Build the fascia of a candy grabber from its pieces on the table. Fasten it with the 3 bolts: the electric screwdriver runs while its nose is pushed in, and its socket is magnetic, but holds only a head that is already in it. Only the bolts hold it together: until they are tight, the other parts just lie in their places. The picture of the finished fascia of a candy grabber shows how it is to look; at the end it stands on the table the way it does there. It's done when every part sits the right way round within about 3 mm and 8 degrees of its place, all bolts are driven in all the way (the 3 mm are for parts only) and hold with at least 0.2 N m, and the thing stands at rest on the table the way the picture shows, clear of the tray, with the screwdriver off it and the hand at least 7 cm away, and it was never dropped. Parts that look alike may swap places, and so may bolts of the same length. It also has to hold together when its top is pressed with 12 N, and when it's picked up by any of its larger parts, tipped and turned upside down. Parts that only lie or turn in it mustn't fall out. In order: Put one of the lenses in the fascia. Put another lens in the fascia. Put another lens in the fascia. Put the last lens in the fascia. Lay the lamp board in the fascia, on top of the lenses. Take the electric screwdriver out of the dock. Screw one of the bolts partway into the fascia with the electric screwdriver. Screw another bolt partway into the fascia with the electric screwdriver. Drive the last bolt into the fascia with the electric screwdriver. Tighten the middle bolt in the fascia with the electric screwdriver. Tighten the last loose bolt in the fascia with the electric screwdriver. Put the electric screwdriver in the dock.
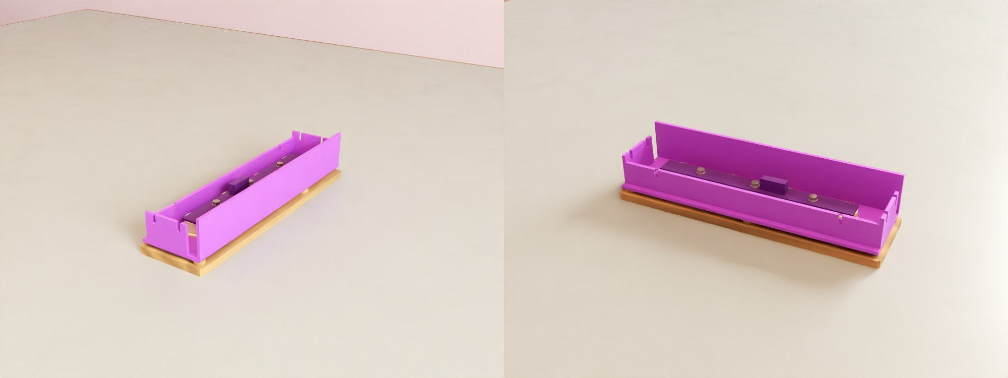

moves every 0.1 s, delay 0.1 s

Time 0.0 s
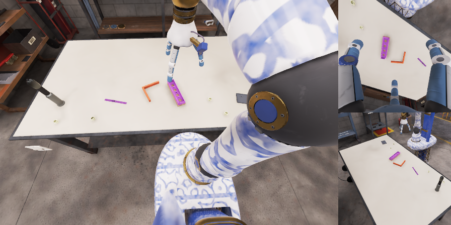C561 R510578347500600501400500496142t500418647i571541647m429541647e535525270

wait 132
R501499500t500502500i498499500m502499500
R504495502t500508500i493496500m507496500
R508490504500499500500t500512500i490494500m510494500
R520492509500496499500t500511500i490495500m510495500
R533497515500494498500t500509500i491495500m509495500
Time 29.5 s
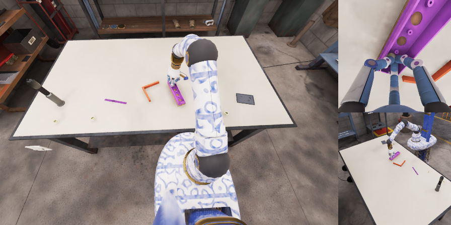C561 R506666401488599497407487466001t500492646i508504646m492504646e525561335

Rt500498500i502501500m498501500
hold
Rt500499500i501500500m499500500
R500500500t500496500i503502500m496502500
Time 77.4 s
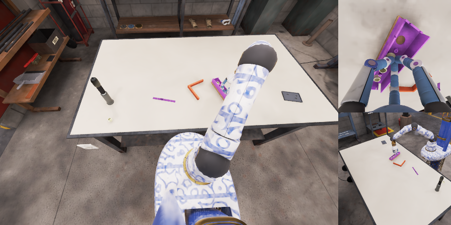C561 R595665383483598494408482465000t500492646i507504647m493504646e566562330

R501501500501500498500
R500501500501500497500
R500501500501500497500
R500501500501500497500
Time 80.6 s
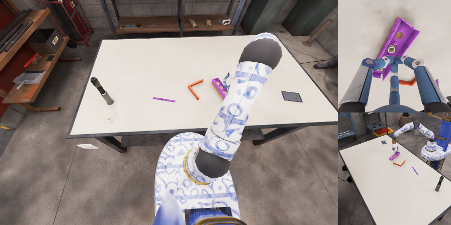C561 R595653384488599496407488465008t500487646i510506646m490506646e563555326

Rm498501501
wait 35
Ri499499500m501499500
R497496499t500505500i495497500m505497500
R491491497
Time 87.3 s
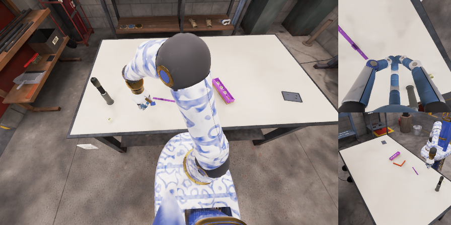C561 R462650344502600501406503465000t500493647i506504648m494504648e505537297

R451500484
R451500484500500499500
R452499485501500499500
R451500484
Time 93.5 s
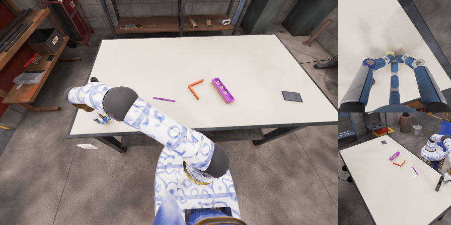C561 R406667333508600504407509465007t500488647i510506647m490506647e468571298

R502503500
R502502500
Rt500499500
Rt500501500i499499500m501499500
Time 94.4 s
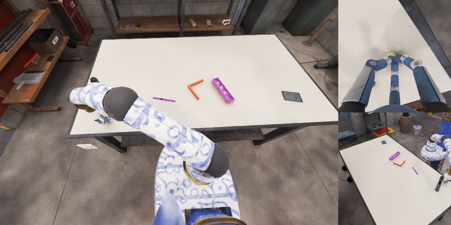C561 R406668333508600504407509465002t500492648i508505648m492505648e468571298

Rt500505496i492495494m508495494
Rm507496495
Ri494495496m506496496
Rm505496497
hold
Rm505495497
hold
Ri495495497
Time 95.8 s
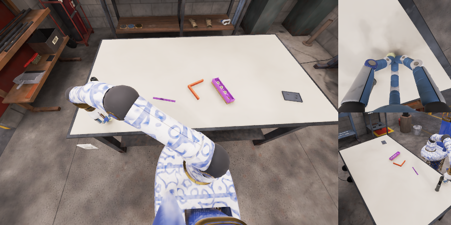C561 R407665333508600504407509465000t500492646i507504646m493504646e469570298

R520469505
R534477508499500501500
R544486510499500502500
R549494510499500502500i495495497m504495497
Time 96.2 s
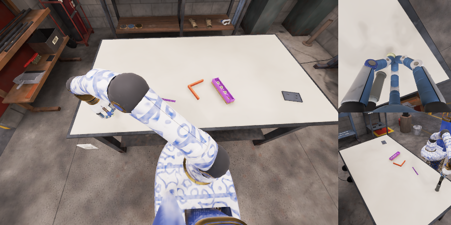C561 R418654336506600503407507465000t500492646i507504646m493504646e476559298

R550499510498500502500
R549500510
R549499511499500501500
R549498511499500502500
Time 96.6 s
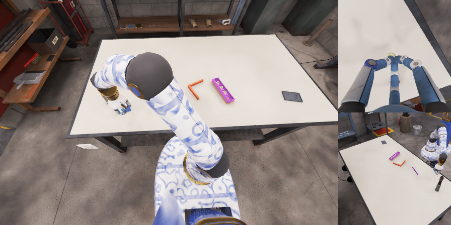C561 R438653340503600502406503465000t500492646i507504647m493504646e490547299

R550498511499500502500i496495496e527483500
R551498511499500502500
R550499510499500502500
R550499510498500502500i496495497
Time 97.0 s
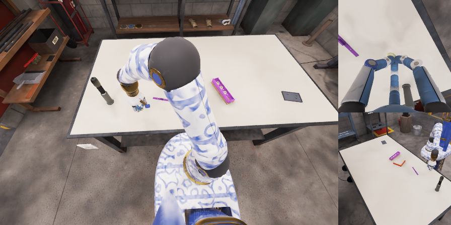C561 R460653344499600501406499465000t500492646i507504646m493504646e503539299

R550499510
R551499510499500501500t500506497
R550500510499500502500
R549501511499500502500
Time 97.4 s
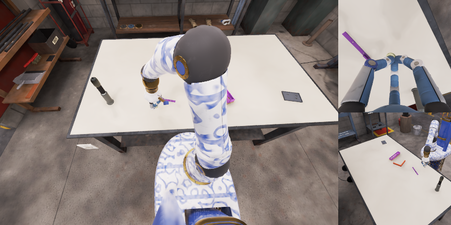C561 R481653348496600499407496464000t500492646i507504646m493504646e514535299

R548502512499500502500
R548501513499500502500
R548501512499500502500
R549501510499500502500
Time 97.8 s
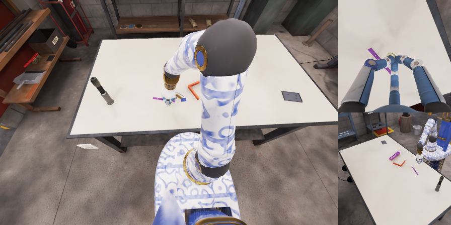C561 R501653353492600498407492464000t500492646i507504646m493504646e524533300

R550500509499500502500e515500504
R550499508i497495498
R550500509499500501500
R551500511499500502500
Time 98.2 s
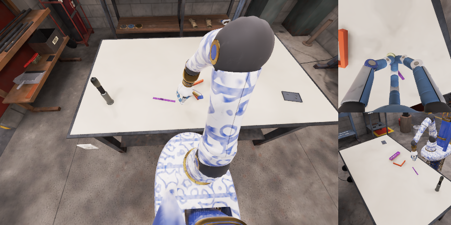C561 R525653358488599497407488465000t500492646i507503646m493504646e533533303

R551501511499500502500
R551500511499500502500
R551500510499500502500
R549499510499500502500m503496498
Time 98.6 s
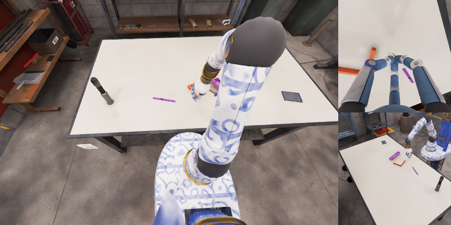C561 R544654361485599495408484465000t500492646i507503646m493504646e540535306

R549499510499501502500
R550500510499501502500
R551500509499500502500
R550500509
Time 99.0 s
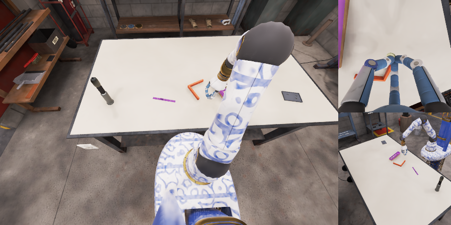C561 R565653365481598493408480466000t500492646i507503646m493504646e549540312

R550501510500500502500e522517515
R550502511500500502500
R549501511499500502500
R545500511499500502500t500507497
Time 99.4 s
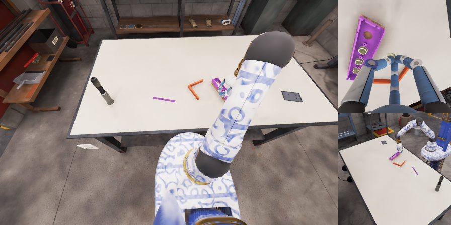C561 R589654370478597492409476466000t500492646i507503646m493504646e563550320

R535503509m503495498
R523506506
R512505503
hold
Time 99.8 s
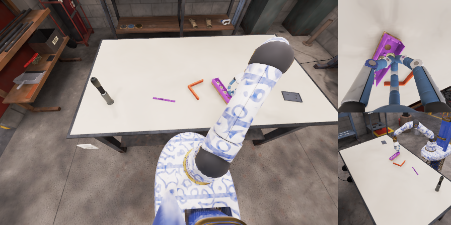C561 R599655373476597491410475466000t500492647i507503646m493503646e569556323

R501501500500500500500
hold
hold
Rt500507496
hold
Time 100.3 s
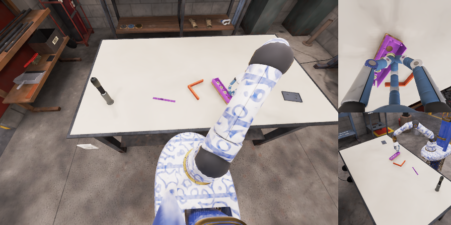C561 R600656373476597491410475466000t500492647i507503646m493503646e570557323

hold
hold
hold
hold
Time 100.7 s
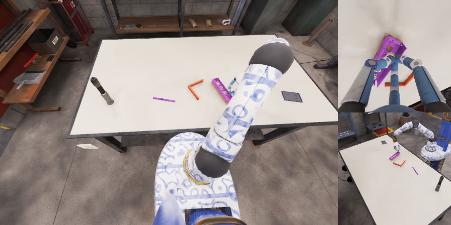C561 R600656373476597491410475466000t500492646i507503646m493503646e570557323

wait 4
R499501500
R498507499501500498500
R496514499502500497500
R496516499502500497500
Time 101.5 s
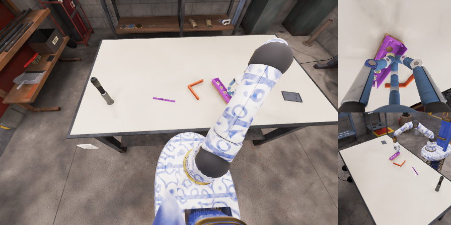C561 R599658373478597492409477466000t500492646i507503646m493503646e569556323

R497514499501500497500
R498511499501500497500
R498508499501500497500
R499505500
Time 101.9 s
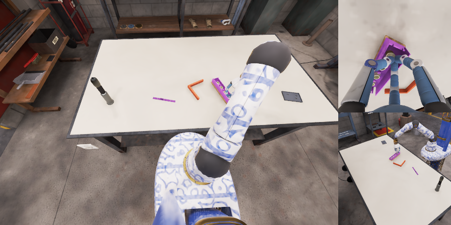C561 R598664372482598494408481465000t500492646i507503646m493503646e568556324

R500503500
R501502500
R501501500
R501501500501500499500
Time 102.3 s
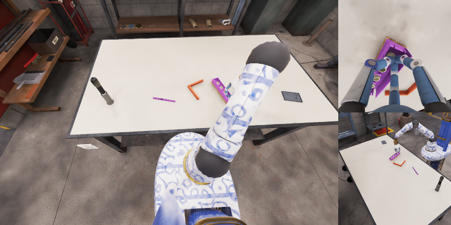C561 R598665372483598494408482465000t500492646i507503646m493503646e568557324

R501502500501500498500
R500501500501500497500
R500501500501500497500
R499501499501500497500
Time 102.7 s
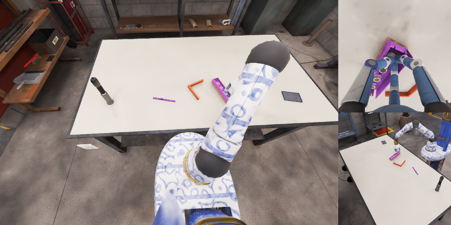C561 R599665373486599495408485465000t500492646i507503646m493503646e567556324

hold
hold
R499500500500500499500
hold
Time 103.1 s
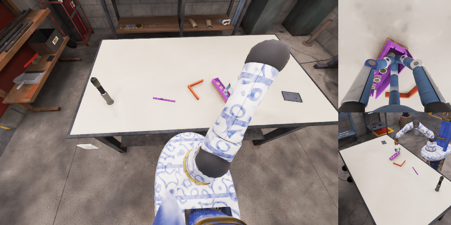C561 R599666372488599496407487465000t500492646i507503646m493503646e566555324

hold
hold
Ri497496498m503496498
Rt500503498i498498499m501498499
Rt500499500i501500500m499500500
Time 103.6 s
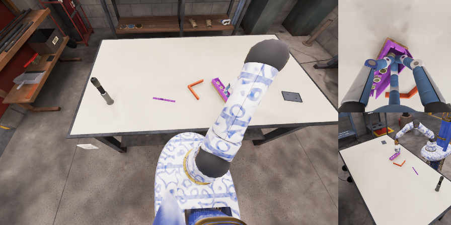C561 R599666372489599496407488465000t500492646i507503646m493503647e566555324

R501500500i501500500m499501500
Rt500498500i502501500m498501500
Rt500498500i502501500m498502500
Ri502501500
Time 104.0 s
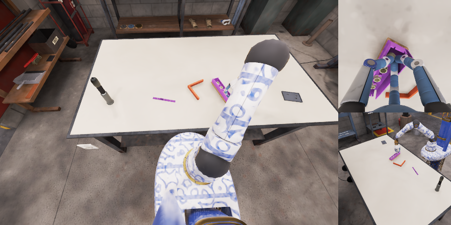C561 R599666372488599496407488465002t500490646i508504646m492503646e566555324

Ri502501500m497502500
hold
Rt500496500i504502500m495503501
R499499500m495503501
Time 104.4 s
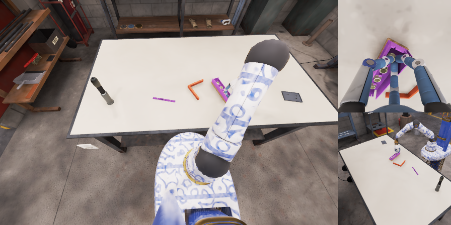C561 R599666372489599496407488465005t500489646i510504646m491504645e566555324

R500498500t500495500i504503500m495504501
R500497500t500495501m496504501
R501496500t500495502i502503501
R501495500i502504501m498504501
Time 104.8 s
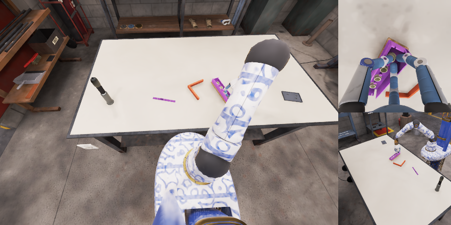C561 R599665372489599496407488465012t500487645i513505646m487505646e566555323

R501492500t500501500i496500499m505500499
R501489500t500505498i493497497m508497497
R501485501
R499481502i495497498
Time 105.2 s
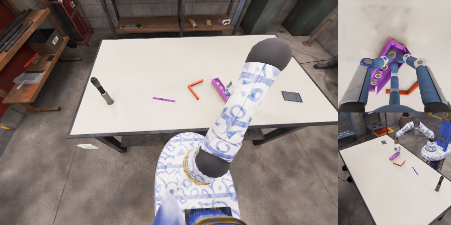C561 R599660372489599496407488465004t500489645i509505644m492505644e565553322

R498481502t500502499m503499499
R498484501t500497502i504502503m495503503
R500490500i505503503
R500495500
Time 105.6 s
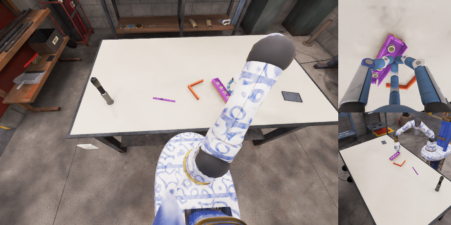C561 R599654373489599496407488465005t500489645i509505645m491505645e564550320

hold
hold
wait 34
Rt500497500i502501500m498501500
R496495500500499500500
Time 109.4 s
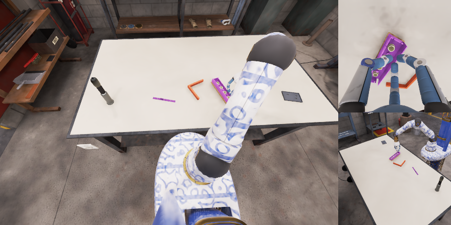C561 R599653373489599496407488465011t500486646i512507647m488507647e564550320

R489489500500498500500t500498500
R476490500501495500500e484489495
R463496500501491499500
R454500499501488499500
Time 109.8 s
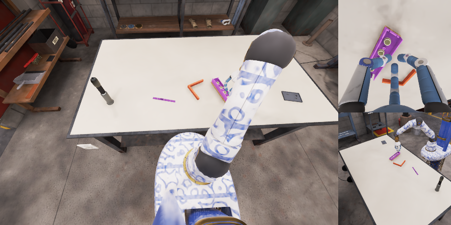C561 R589650373490599496410489458016t500484646i514508647m486508647e558546317

R451500499501487499500
R450499498501487499500
R449498498501487499500
R449498498501486500500
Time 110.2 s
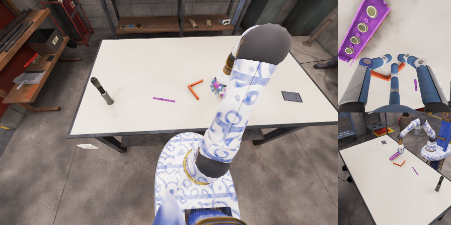C561 R571650373492600496418491443016t500484646i514508647m486508647e551542314

R449499498501486500500
R449500498501487499500
R448500499501487499500
R449500500501487499500
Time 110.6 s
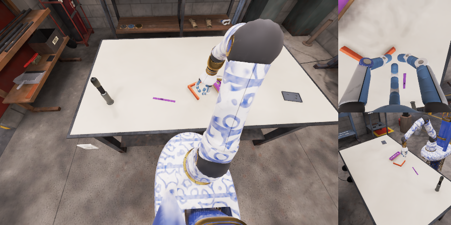C561 R547650372495600497433494426016t500484646i514508647m486508647e541538311

R450500500501487500500
R449499499501486500500e480499497
R448498499502486499500
R447498500502487499500
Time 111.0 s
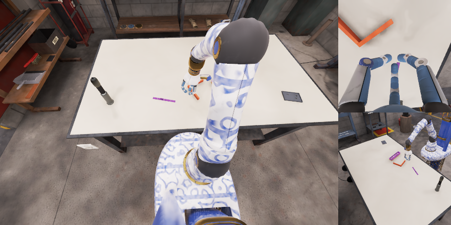C561 R528650372496600497447496416016t500484646i514508647m486508647e535537310

R449499500501487499500
R449501498501487500500
R449502496501487500500
R451501497502487499500
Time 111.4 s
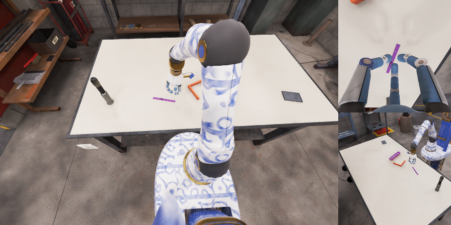C561 R506649372498600499464498407016t500484646i514508647m486508647e527538310

R453502498502487499500
R461508499501490500500
R471515499500494500500
R483518501
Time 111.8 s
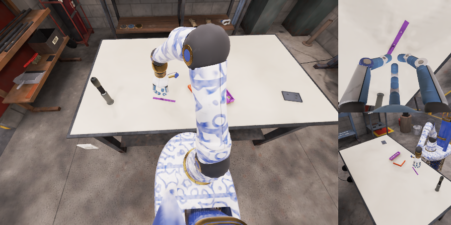C561 R488652371500600500479500402016t500484646i514508647m486508647e520541313

R491517500501499501500
R497511500
hold
R501501500500500500500
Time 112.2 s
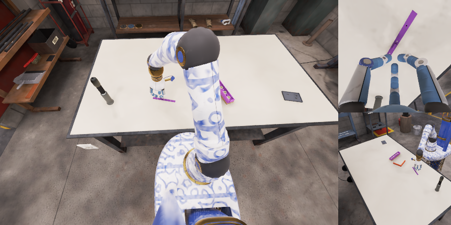C561 R484658371499600501481501402016t500484646i514508647m486508647e516544316

hold
R500500500
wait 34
R505501501
R510504503
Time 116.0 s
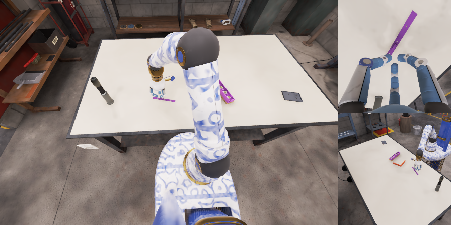C561 R484658371499600501481501402016t500484646i514508647m486508647e516544316

R510512503e498504505
R506520502
R502520500
R501515500
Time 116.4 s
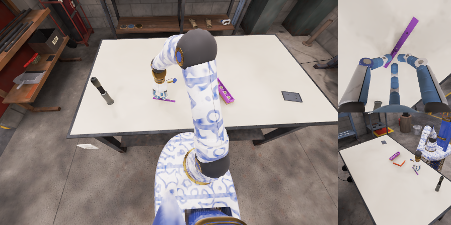C561 R488664372499600501481500402016t500484646i514508647m486508647e516546318

R500510500
R500509500
R501506499
hold
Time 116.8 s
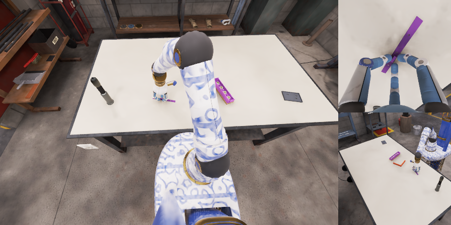C561 R488669372499600501481500402016t500484646i514508647m486508647e515549321

hold
R500500500t500501500i499500500m501499500
Rt500505500i496498500m504498500
hold
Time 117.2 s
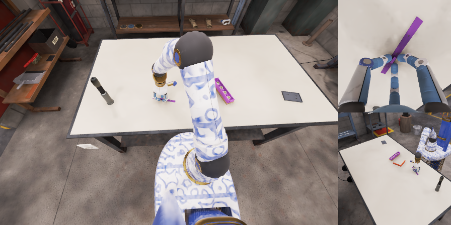C561 R488669372499600501481501402014t500485646i513508647m487507647e515549321

Rt500505500i496497500m505497500
Rt500499500i500499500m505497500
Rt500503498i496497497m504497497
Rt500504498i495497497m504497497
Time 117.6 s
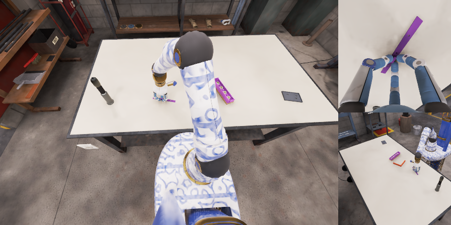C561 R488669372499600501481501402009t500486647i511507647m490506648e515549321

Rt500506497i495497497
R500500500t500506498i497497499
R500501500t500505498m502497499
hold
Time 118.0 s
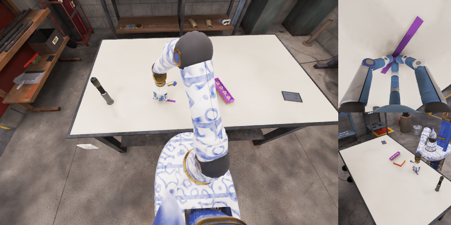C561 R488669372499600501481501402006t500488647i509506646m491506646e515549321

Rm501496499
Ri499496499
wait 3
Rt500505498m500496499
hold
hold
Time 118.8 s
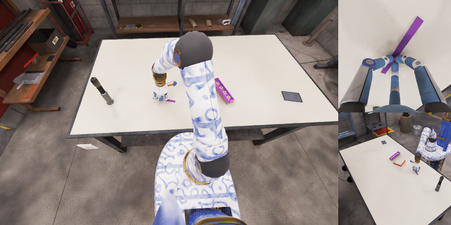C561 R488669372499600501481501402006t500487647i509506646m491506646e515549321

hold
Ri500497499
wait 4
Rt500506497
hold
hold
hold
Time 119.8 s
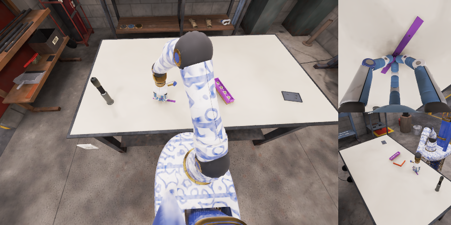C561 R488669372499600501481501402006t500488647i509506646m491506646e515549321

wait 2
R500498500
R500493500
R502485500
R505479501
